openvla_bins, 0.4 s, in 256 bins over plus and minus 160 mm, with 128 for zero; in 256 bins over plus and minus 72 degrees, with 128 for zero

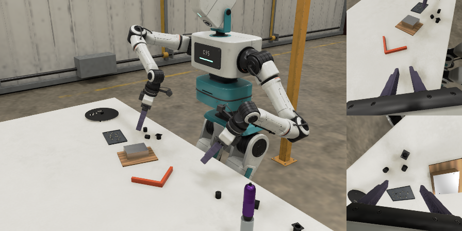R -158 31 1655, -31 81 50, -11 49 -86, 106. L 128 161 1292, -51 67 54, 42 -35 83, 35. Base. Camera 751, -2 -93 -38

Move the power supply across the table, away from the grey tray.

121 161 61 124 113 97 212 128 128 128 128 128 128 70 128 128 128
